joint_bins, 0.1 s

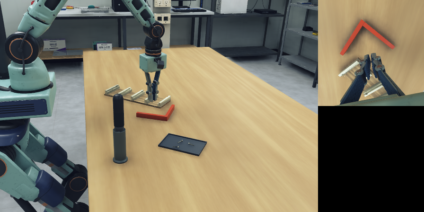R joints 5 32 15 110 -7 38 79, 487 68 836, 0 6 -100, -91 -40 -3, 6. Torso joints 305. Base. Camera 230 -1149 1330, 21 89 -40, 97 -22 2

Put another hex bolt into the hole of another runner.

134 134 139 122 138 135 115 11 128 128 128 128
